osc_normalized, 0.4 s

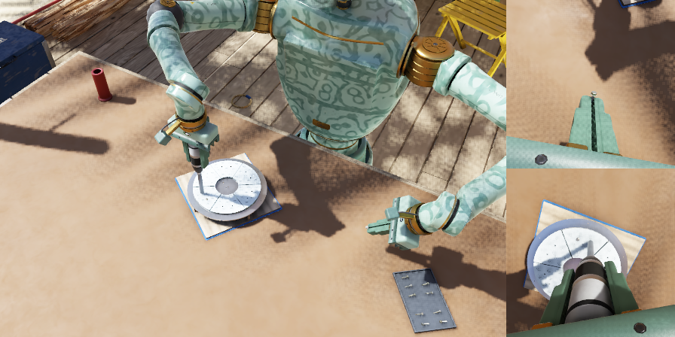R 585 -157 174, 1 1 -100, 1 -100 -1, 33. L 487 284 75, -3 -63 -78, -93 -27 25, 2. Base. Camera 1157 340 976, -57 -34 -75, -51 86 0

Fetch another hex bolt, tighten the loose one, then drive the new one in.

[0.001, 0.000, -0.003, 0.000, 0.000, 0.000, 0.59, -0.030, -0.340, 0.089, -0.401, -0.143, -0.130, 0.95, 0.000, 0.000, 0.000]
